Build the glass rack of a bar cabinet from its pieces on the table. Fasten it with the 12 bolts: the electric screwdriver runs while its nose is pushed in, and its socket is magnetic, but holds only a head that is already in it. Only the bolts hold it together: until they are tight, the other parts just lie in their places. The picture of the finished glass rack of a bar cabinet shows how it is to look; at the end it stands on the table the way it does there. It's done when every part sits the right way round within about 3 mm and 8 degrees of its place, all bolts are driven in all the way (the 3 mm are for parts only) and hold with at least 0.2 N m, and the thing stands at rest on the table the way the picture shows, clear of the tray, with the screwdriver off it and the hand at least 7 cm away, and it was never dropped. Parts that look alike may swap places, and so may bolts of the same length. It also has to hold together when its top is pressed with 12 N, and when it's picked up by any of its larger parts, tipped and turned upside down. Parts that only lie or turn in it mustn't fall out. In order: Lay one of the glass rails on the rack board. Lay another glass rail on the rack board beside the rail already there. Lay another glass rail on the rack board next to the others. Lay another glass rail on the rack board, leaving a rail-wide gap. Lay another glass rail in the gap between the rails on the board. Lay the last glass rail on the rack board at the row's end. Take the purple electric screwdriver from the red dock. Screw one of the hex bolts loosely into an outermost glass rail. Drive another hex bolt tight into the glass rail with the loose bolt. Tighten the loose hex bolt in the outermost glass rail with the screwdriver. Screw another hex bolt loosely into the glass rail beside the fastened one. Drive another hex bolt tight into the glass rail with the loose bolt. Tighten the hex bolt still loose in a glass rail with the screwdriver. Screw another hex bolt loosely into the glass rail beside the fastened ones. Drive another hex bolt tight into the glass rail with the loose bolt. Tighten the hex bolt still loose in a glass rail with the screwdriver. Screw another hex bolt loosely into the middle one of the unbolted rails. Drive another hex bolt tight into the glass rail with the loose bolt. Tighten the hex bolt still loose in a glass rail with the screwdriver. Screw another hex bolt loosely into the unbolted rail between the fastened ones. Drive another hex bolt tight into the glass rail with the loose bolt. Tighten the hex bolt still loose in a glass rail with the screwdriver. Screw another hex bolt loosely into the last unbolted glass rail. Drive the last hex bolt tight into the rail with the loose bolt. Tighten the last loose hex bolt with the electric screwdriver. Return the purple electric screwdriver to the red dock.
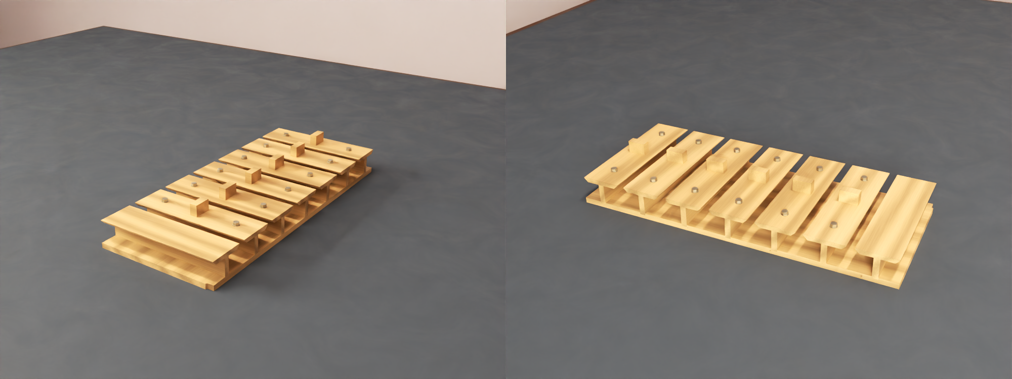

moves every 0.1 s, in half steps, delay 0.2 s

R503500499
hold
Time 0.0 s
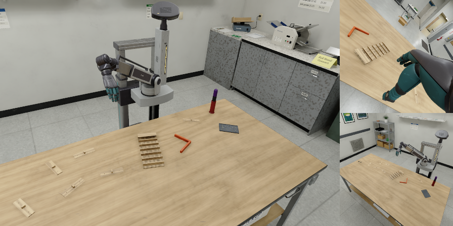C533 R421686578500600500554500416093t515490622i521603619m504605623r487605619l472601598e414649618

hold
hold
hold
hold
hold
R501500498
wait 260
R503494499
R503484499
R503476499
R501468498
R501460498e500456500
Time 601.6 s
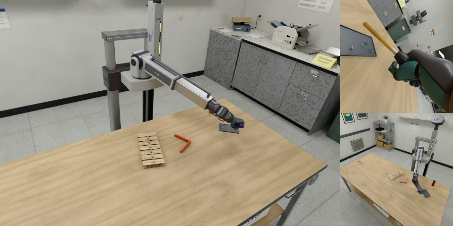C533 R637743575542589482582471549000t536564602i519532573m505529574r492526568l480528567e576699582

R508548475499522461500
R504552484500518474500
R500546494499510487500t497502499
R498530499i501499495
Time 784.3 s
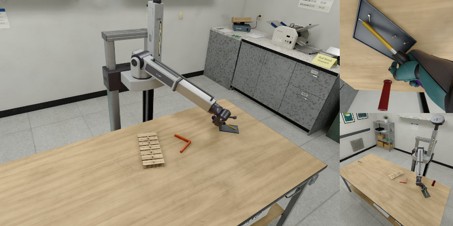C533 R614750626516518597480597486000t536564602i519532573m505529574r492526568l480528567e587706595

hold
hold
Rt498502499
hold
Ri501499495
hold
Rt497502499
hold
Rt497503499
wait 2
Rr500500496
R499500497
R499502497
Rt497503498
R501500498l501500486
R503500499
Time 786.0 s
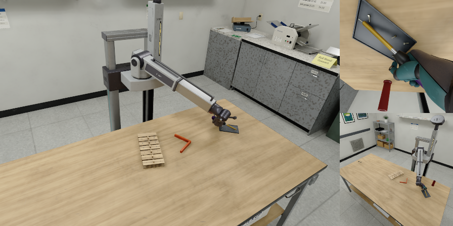C533 R614751626516518597480597486000t535565602i519532573m505529574r492526568l480528567e587707595

R503500499
R503498497l502501486
R503498497i502498495
R503498499
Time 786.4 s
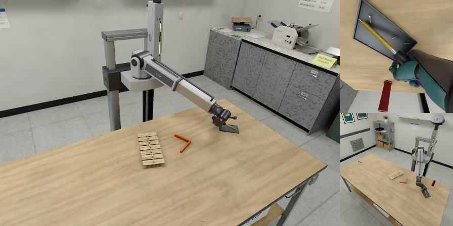C533 R614751626516518597481597485000t535565601i519532573m505529574r492526568l480527567e588707595

Rt497503499l502501485
hold
R501500498r500499495l503501485
hold
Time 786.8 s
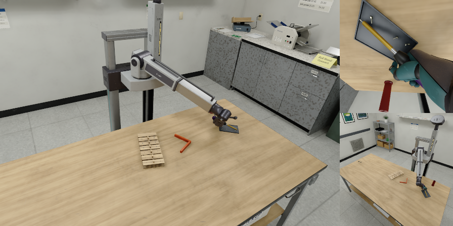C533 R615751626517518597481597485000t535565602i519531574m505529574r492526568l480528567e588707595

hold
hold
Ri501499494l502501485
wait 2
Rr500500496
hold
Rt497503498
hold
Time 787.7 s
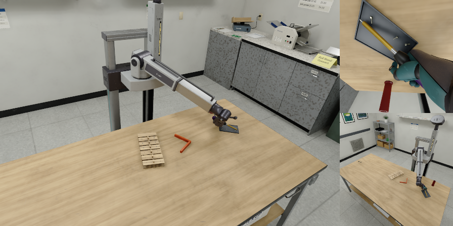C533 R615751626517518597481597485000t534565601i519531574m505529574r492526568l480528567e588707595

hold
hold
hold
hold
Rt498503498r500501496
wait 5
Rt499502499
Rr500500495
hold
hold
Ri502498494
Rt498502500
hold
hold
Rt498503499
hold
Ri501499494
hold
Rt498504498
hold
Rt499504497
Rr500499495
hold
hold
hold
Rr500500496
Rt498503498i501499495
hold
hold
R501498498
R498494499
R496490500
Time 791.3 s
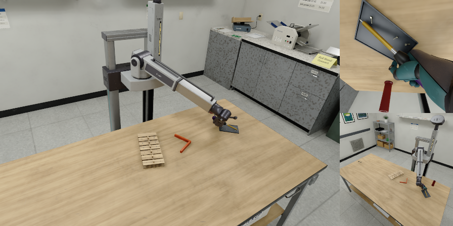C533 R615751626517518597481597485000t536566601i519531573m505529574r492526568l480528567e588707595

R494474500t498502499
R493456497
R480442485490498498500t498501500
R461432469480498496500
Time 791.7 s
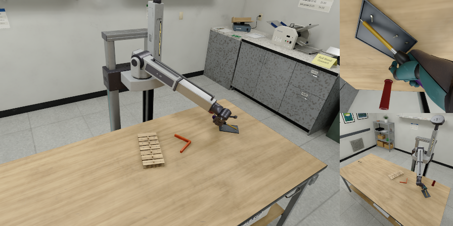C533 R614747627517518597480597486000t536566601i519531573m505529574r492526568l480528567e587702595

R440442456471498492500
R427464446463494491500
R422476442459492494500t497501500r500501496
R420480441458492496500
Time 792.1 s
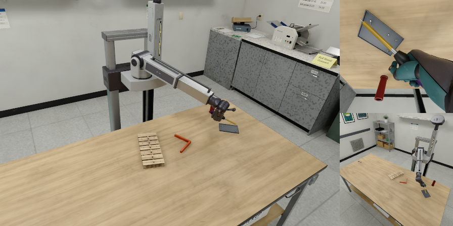C533 R604735619516533593485594469000t536565602i519531573m505529574r492526568l480528567e574686595

R421482439457490495500t498501500
R421482439458488498500t499501500
R421482439458488502500
R423482440457486504500
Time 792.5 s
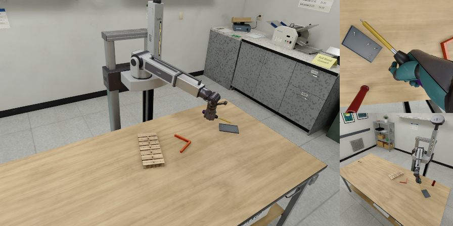C533 R587732605513560579492580441000t535564602i519531574m505529574r492526568l480528567e558675598

R423482440457484504500l502500485
R421482439458484507500
R421482439460484512500
R422484442462484513500r500500496
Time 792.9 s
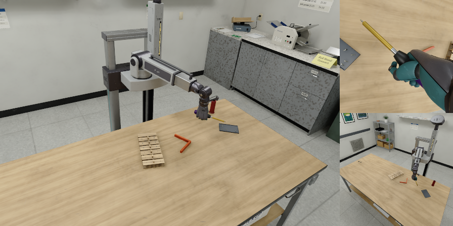C533 R570729591504581558498558419000t536564602i519531573m505529574r492526568l480527567e544669601

R424484443463484515500
R425484441464482518500
R424486438466482520500
R423488440467482523500
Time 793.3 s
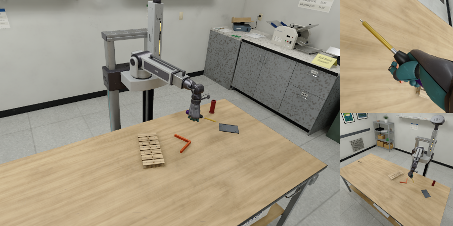C533 R553725578490593534504534406000t536564602i519531573m505529574r492526568l480527567e533667603

R423490440468482526500
R424488438470482526500t498502499
R426488437473482530500
R426488437475482533500t497502499i500500495r500499495
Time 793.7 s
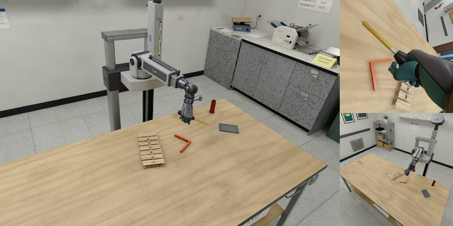C533 R535723564471595509513513402000t536564602i519531573m505529574r492526568l480527567e524669604

R424490438477482534500l503501486
R424490438479482535500
R426490437480484537500t497503498
R426492437482484538500i501499495
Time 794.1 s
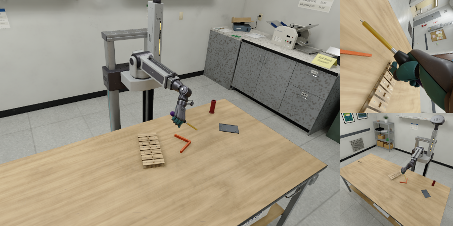C533 R518720549449585488525501403000t535564602i519532573m505529574r492526568l480527567e517673600

R424492438484484539500
R421494439488486540500l502501486
R424494438489486541500
R425492436491486542500
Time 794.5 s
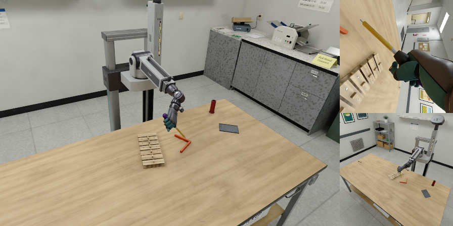C533 R500717535430565471536498407000t534565602i519532573m505529574r492526568l480528567e509679594

R424492438493486543500i502499495
R424492438495486543500r499500496
R424492438497488544500
R424494438499488545500
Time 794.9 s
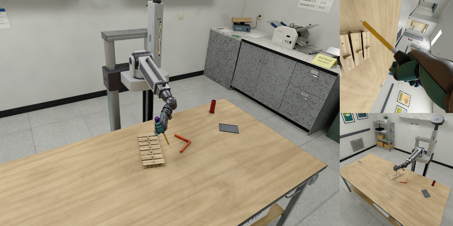C533 R483714521417539461545506411000t534565602i519532573m505529574r492526568l480528567e499685586

R437506448500490537500t498503499
R454522464501494524500
R474528479501496513500r500501496
R493526491
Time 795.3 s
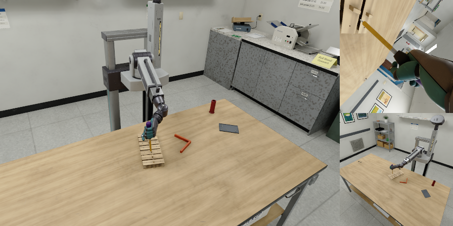C533 R468713509412513454547519414000t535565602i519532573m505529574r491526568l480527567e490692577

R499516497
hold
Ri502498495r500500496
R500500500503500499500
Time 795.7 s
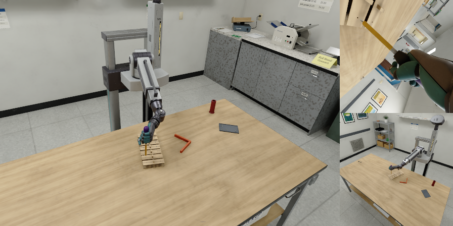C533 R466718507412509453548521415000t535565602i519532574m505529574r491526568l480528567e489696576

Rt497503499
hold
hold
hold
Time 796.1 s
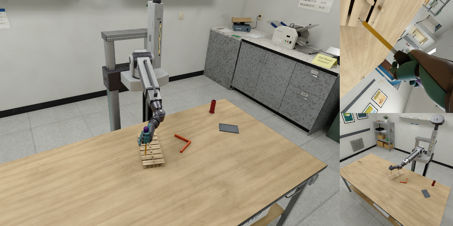C533 R466718508412509453548522415000t535566601i519532574m505529574r492526568l480528567e489696576

Rr501500496
Rt497504498
hold
hold
Rt497504497r500500496
Ri501499494
hold
Rr499500496
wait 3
Rt497503499
hold
Rt498502499
Ri501498495r500499496
hold
hold
Rr500500496l502501487
Rt498503498
hold
